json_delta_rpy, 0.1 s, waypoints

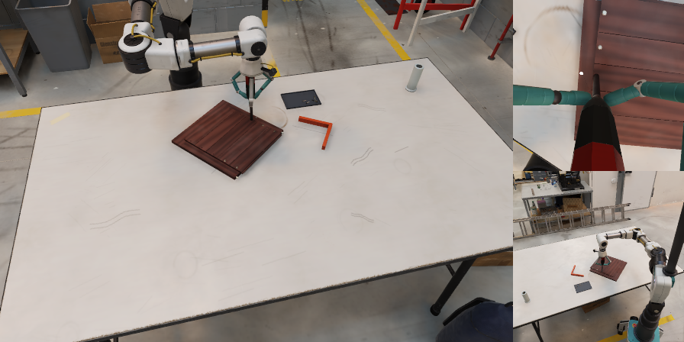R 486 -342 858, -2 -1 -100, -62 -78 2, 18, tips 0 -16 166, 11 7 166, -15 8 166. Base. Camera 903 -1390 1783, -23 61 -76, 93 36 1

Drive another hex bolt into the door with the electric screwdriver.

{"arm": {"position": {"x": 18.6, "y": 5.0, "z": -0.1}, "rotation": {"roll": -2.0, "pitch": 16.0, "yaw": -0.3}, "grip": 0.02, "thumb": {"thumb_x": 0.0, "thumb_y": 12.3, "thumb_z": -7.6}, "index": {"index_x": -10.8, "index_y": -2.0, "index_z": -6.0}, "middle": {"middle_x": 12.4, "middle_y": -16.3, "middle_z": -9.7}}, "base": {"forward": 0.0, "left": 0.3, "turn_left": 0.0}}
